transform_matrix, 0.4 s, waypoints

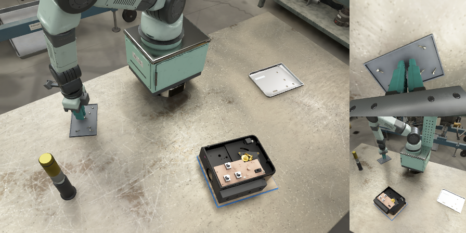R 5 -387 23, 0 0 -100, -77 64 0, 10. Camera 662 -489 829, -46 40 -80, 57 82 8
matrix: -0.640 -0.768 0.002 0.005 -0.768 0.640 -0.005 -0.387 0.002 -0.005 -1.000 0.023; gripper: 0.010

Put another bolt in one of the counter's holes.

matrix: -0.640 -0.768 0.002 0.005 -0.768 0.640 -0.007 -0.388 0.004 -0.006 -1.000 0.016
